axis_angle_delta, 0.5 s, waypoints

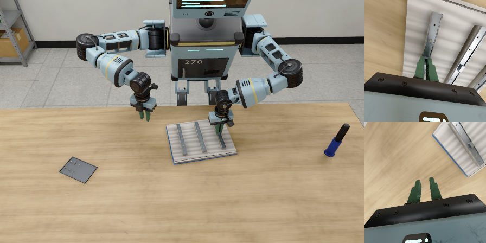R 416 -298 914, 0 0 -100, 44 90 0, 22. L 418 63 806, 0 0 -100, 15 -99 0, 7. Base. Camera 1347 -165 1871, -68 3 -73, 4 100 0

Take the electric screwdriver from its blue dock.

right position: 0.0 0.0 0.0; rotation: 0.40 0.91 -0.08 0.1
left rotation: -0.95 0.21 -0.22 0.6; gripper: 2.0
base: 0.0 0.0 0.0
